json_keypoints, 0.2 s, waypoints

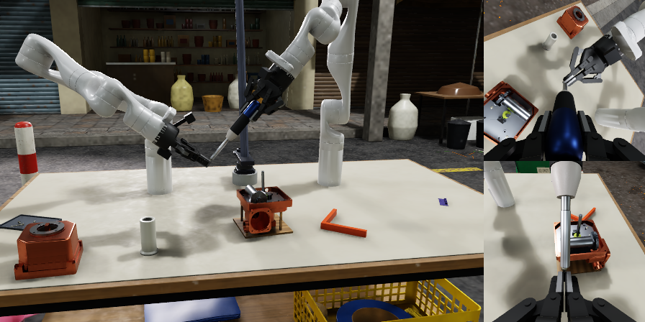R 395 -192 202, 0 81 -59, 100 0 0, 2. L 396 -48 343, 2 -65 -76, -63 -60 50, 32. Camera 1592 -265 513, -96 15 -25, 16 99 0
{"right": {"points": [394.6, -289.0, 273.5, 383.8, -192.4, 202.3, 405.5, -192.3, 202.4]}, "left": {"points": [393.0, 30.0, 434.0, 379.4, -63.5, 355.5, 411.9, -32.1, 329.8]}}

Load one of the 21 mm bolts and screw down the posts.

{"right": {"points": [395.2, -286.8, 274.9, 385.1, -190.1, 203.8, 405.1, -190.1, 203.9]}, "left": {"points": [392.9, 30.5, 434.6, 389.2, -53.7, 348.6, 402.0, -41.4, 338.5]}}
